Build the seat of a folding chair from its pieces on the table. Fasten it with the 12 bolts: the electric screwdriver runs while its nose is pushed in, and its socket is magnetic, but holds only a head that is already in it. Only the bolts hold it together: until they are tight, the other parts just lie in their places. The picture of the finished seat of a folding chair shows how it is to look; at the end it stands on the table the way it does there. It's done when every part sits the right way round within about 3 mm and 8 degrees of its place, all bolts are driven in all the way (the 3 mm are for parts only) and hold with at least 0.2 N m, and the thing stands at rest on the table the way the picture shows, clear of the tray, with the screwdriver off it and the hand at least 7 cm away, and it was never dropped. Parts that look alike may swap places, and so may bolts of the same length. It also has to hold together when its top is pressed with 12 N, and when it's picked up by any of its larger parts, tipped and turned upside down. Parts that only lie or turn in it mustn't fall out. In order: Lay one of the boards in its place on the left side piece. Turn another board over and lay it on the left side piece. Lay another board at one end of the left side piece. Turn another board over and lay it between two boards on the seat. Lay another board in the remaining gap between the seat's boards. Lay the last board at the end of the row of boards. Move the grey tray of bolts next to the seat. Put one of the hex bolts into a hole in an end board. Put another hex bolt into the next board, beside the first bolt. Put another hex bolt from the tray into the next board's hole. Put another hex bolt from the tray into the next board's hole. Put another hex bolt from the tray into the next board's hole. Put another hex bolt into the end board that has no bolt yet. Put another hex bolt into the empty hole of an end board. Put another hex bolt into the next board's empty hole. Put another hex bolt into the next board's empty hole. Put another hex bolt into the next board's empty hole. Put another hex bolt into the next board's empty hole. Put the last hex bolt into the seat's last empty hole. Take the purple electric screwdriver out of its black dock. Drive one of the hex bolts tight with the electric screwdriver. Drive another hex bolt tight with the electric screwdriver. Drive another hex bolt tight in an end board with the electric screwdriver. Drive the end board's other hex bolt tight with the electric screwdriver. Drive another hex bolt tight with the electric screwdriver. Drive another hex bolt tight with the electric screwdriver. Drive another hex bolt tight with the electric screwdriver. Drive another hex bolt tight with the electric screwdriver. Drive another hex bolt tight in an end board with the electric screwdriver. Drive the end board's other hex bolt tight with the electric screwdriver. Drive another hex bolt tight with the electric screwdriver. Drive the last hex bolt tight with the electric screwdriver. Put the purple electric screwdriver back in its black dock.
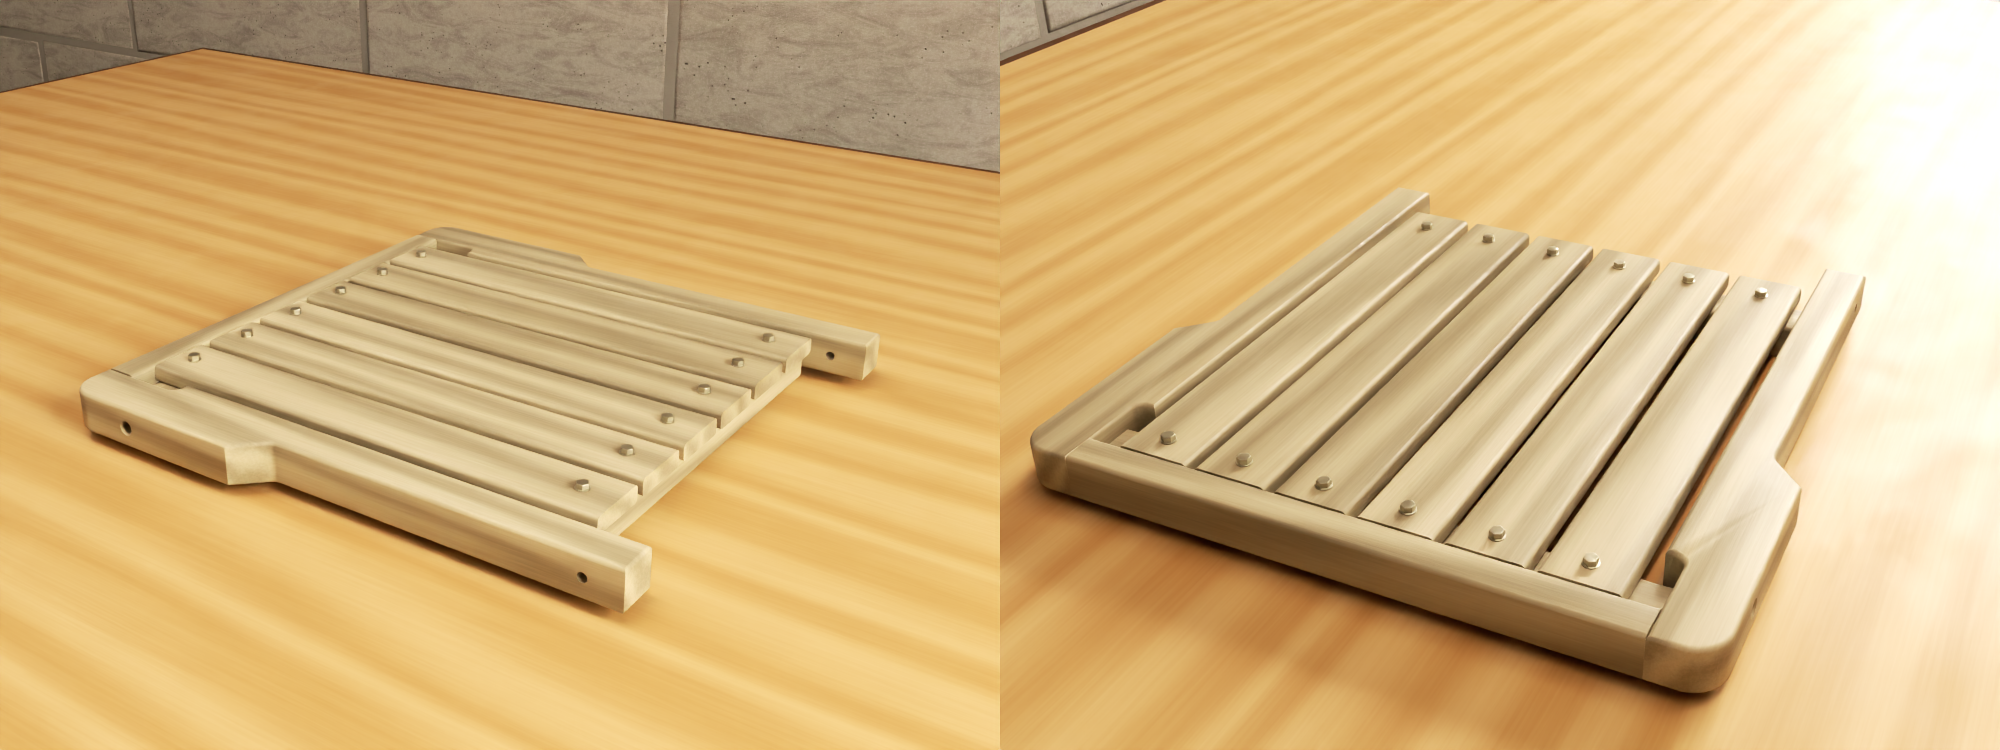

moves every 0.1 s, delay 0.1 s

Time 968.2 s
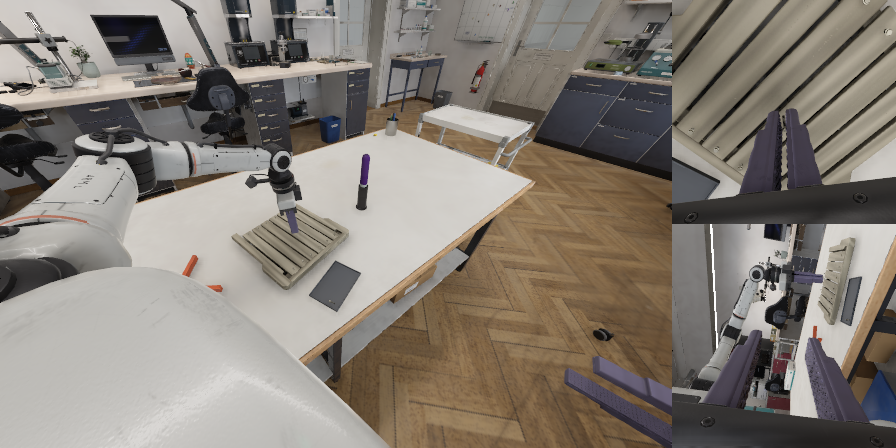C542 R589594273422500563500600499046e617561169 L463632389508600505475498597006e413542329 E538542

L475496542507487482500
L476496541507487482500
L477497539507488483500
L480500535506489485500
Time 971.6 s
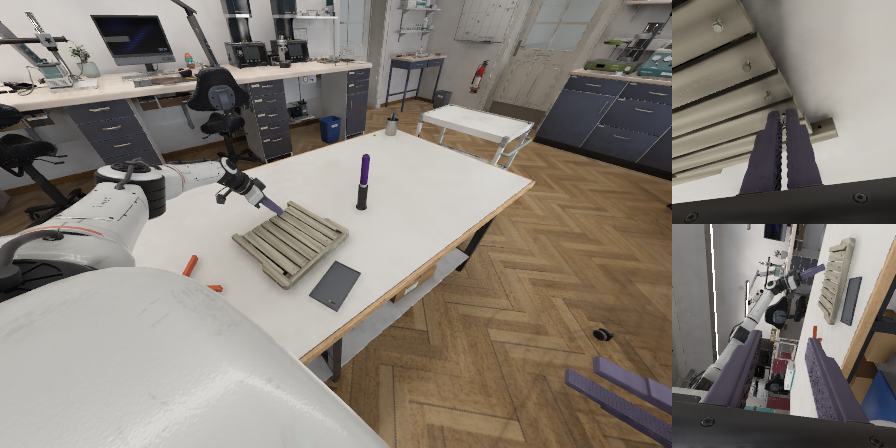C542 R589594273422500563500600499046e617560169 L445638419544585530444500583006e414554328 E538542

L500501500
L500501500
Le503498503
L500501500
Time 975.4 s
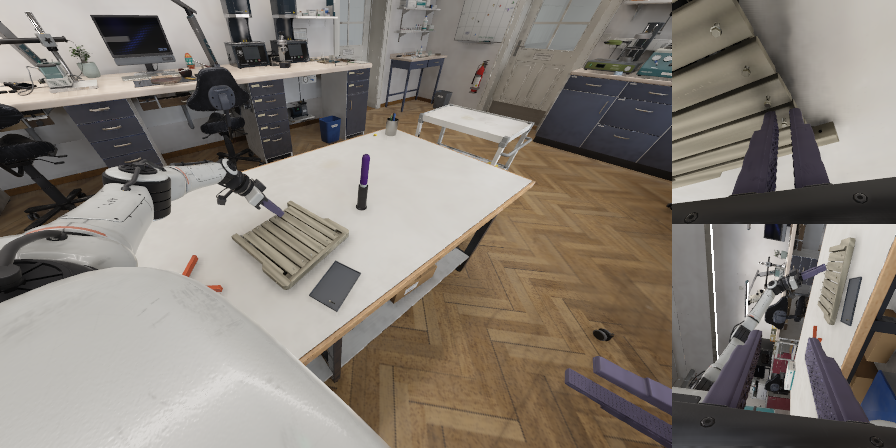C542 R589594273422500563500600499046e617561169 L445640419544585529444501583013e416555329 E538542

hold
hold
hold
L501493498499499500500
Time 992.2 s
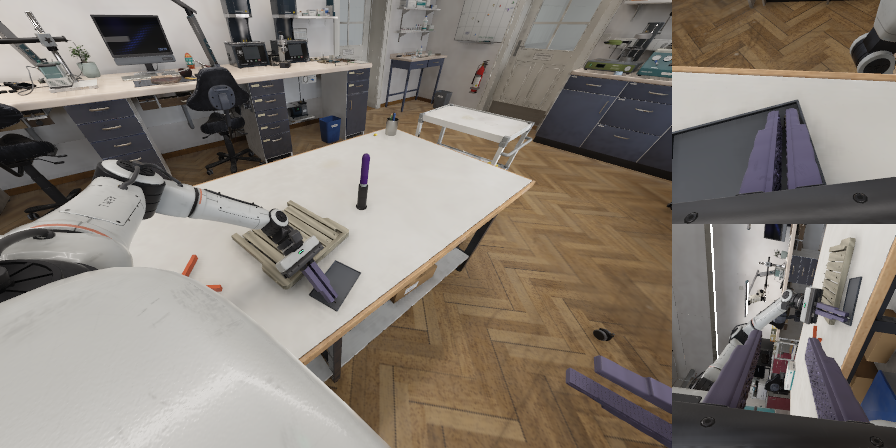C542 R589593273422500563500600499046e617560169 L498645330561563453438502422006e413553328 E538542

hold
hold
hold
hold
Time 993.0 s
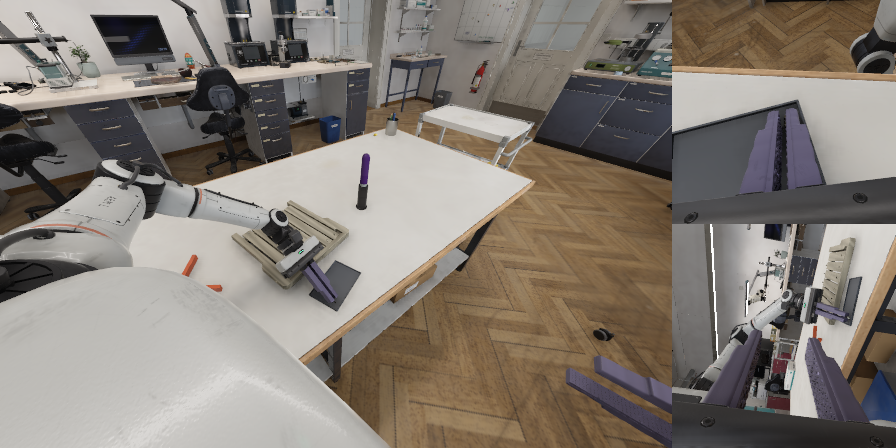C542 R589593273422500563500600499046e617560169 L498645330561563453438502422006e413553328 E538542

L498478504502500502500
L492475517506502506500
L486479530509504510500
L481488540512505513500
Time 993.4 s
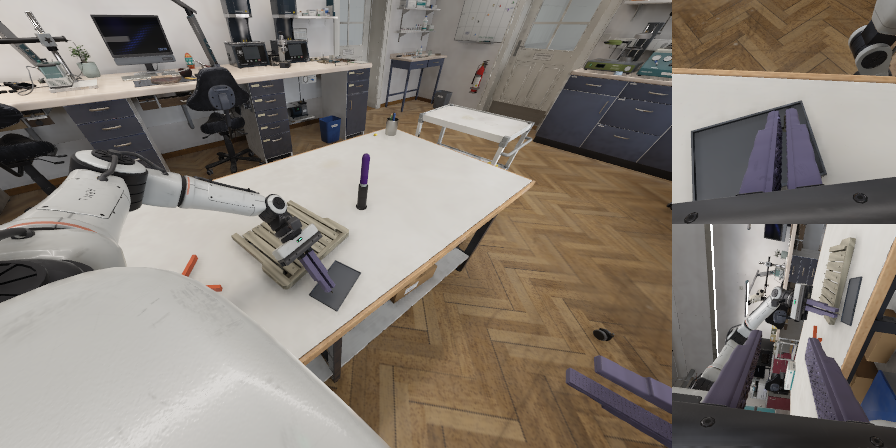C542 R589593273422500563500600499046e617560169 L495636335556570456436503423006e409548326 E538542

L478496546514505515500
L477500548515505515500
L477500549515505516500e515489509
L477499549515505516500
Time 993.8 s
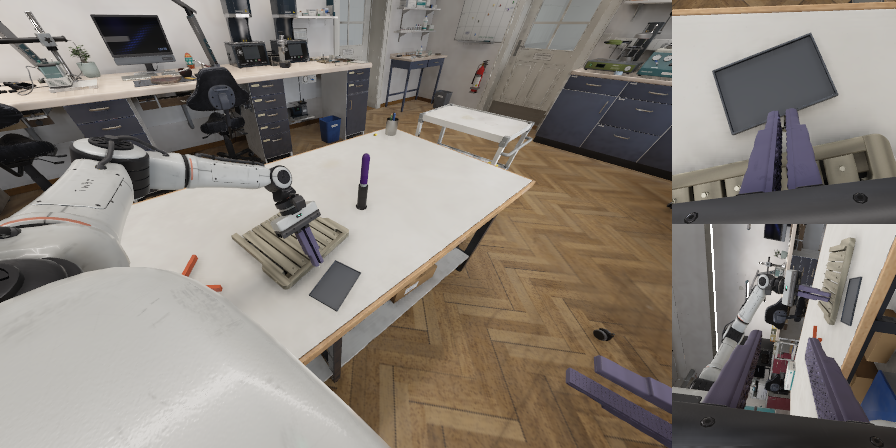C542 R589593273422500563500600499046e617560169 L485634355536588469430504429006e412544329 E538542

L478498550516505515500
L477499550516505515500
L477498550517505515500
L478498551517505514500e516492507
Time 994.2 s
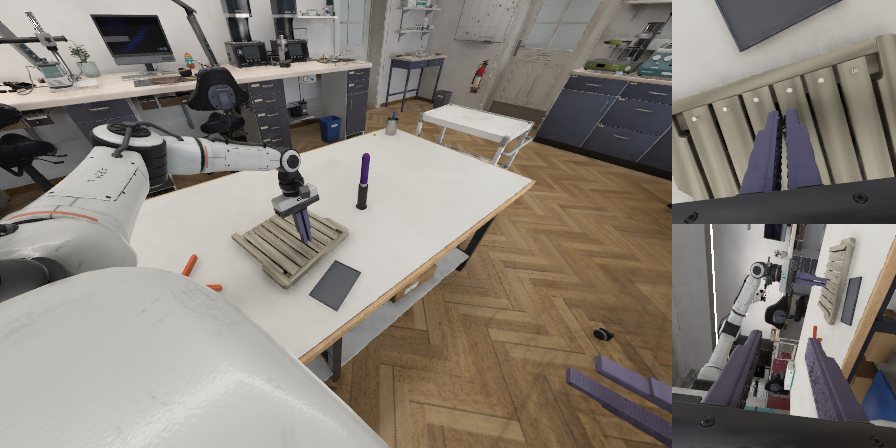C542 R589593273422500563500600499046e617560169 L475632377512599489424503435006e419540332 E538542

L478497551517505514500
L478496551518505513500
L478496550519505513500
L479496550518505513500
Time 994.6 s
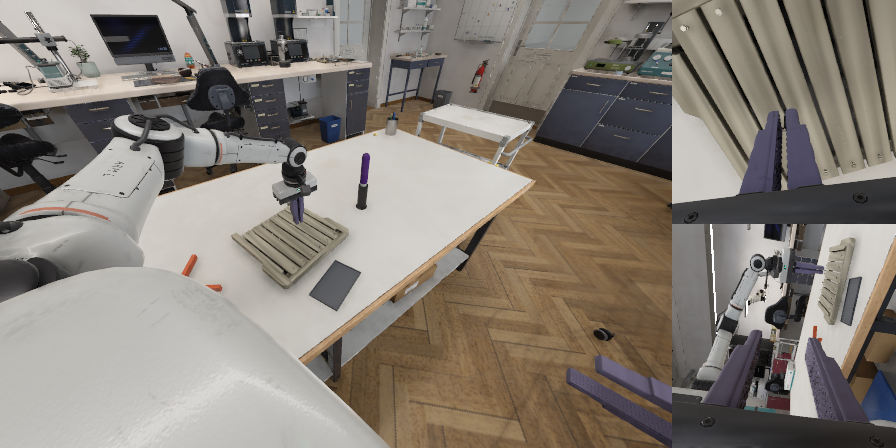C542 R589593273422500563500600499046e617560169 L465630399492599515419503441006e426538335 E538542

L479497550517505513500e517501504
L481499547517505512500
L485502540515505510500
L490509525510504506500
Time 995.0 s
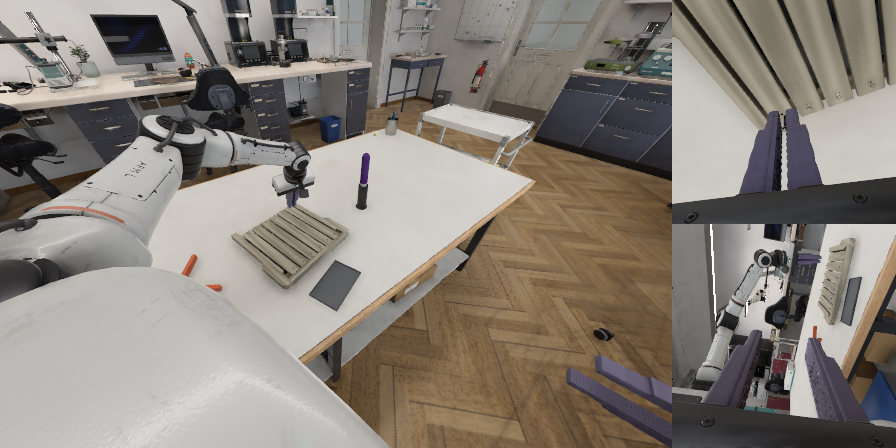C542 R589593273422500563500600499046e617560169 L456629420477589540415501448006e433539337 E538542

L495512513505502503500
L498511505
L499509501
L500507500
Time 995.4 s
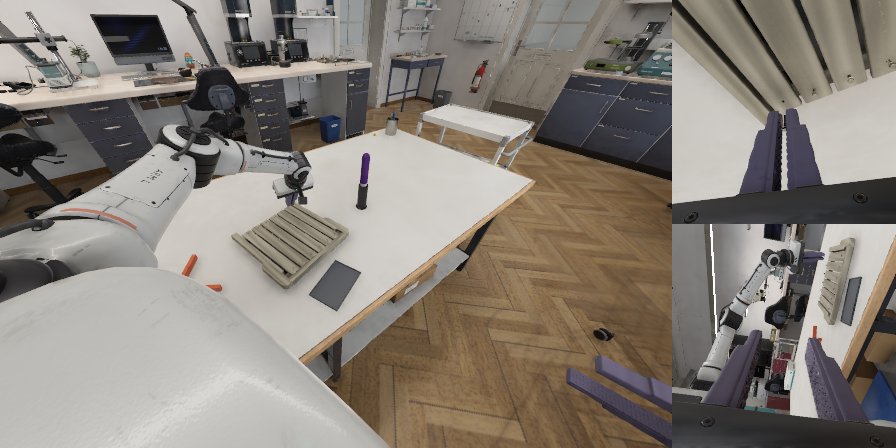C542 R589593273422500563500600499046e617560169 L454633426474585546414501450006e437543337 E538542

hold
L501502500
hold
hold
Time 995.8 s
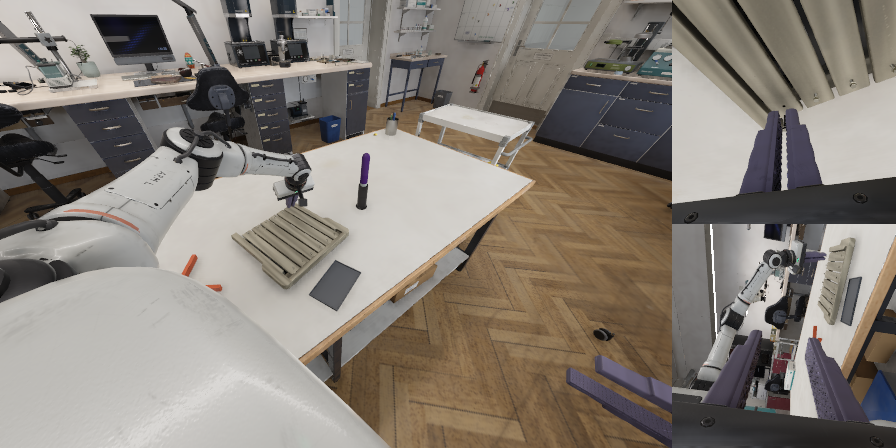C542 R589593273422500563500600499046e617560169 L454634426474585546413501450006e438544338 E538542

hold
hold
hold
hold
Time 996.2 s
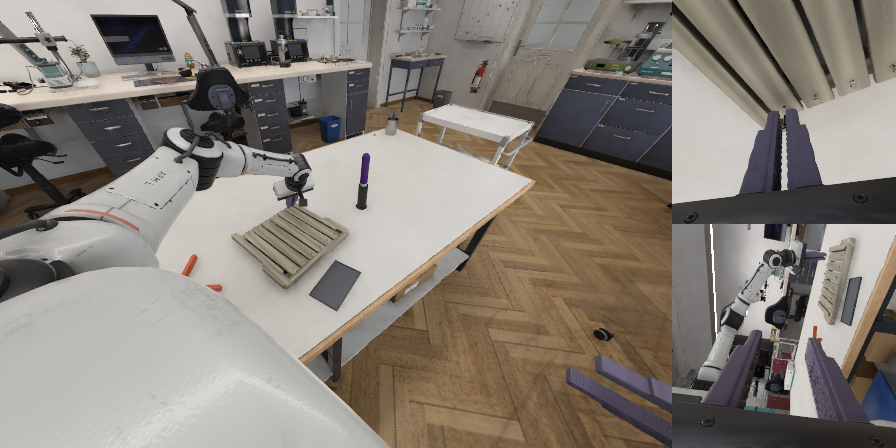C542 R589593273422500563500600499046e617560169 L454634426474585546413501450006e438544338 E538542

hold
hold
hold
hold
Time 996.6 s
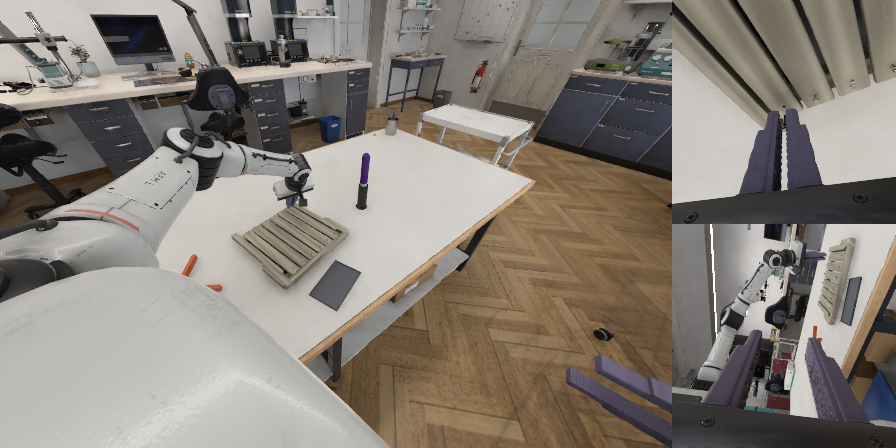C542 R589593273422500563500600499046e617560169 L454634426474585546413501450006e438544337 E538542

hold
hold
hold
hold
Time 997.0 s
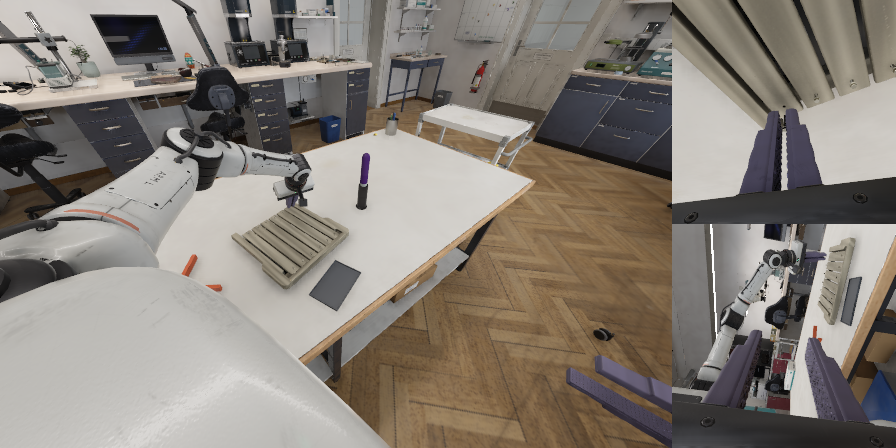C542 R589593273422500563500600499046e617560169 L454634426474585546413501450006e438544338 E538542

hold
L500501500
L500505500
L500507500
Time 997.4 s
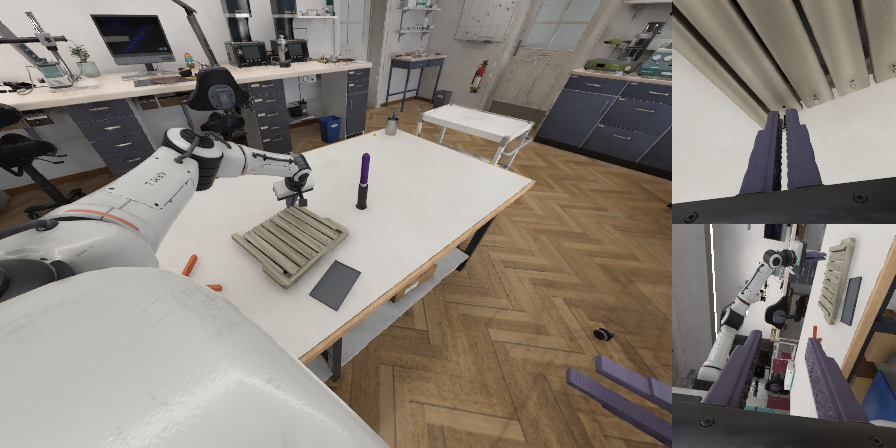C542 R589593273422500563500600499046e617560169 L454635426474585546413501450006e438544338 E538542

L500506500
L500505500
hold
L500501500
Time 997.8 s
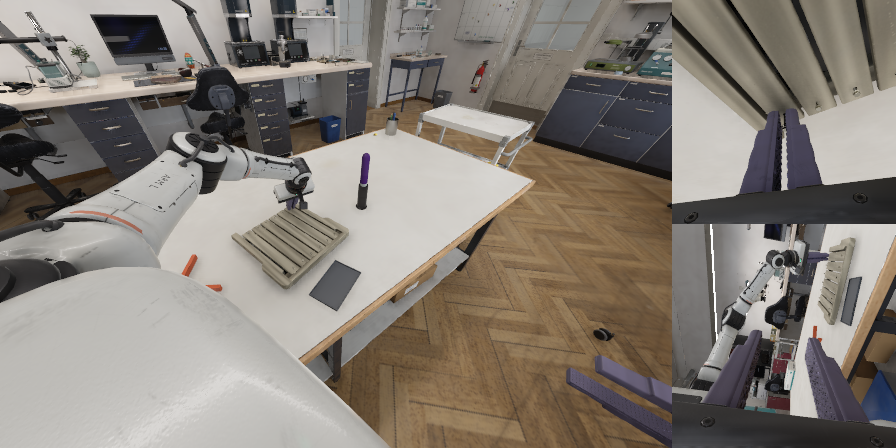C542 R589593273422500563500600499046e617560169 L454637426474585546413501450006e439546338 E538542

L501501500
hold
L500501500
hold
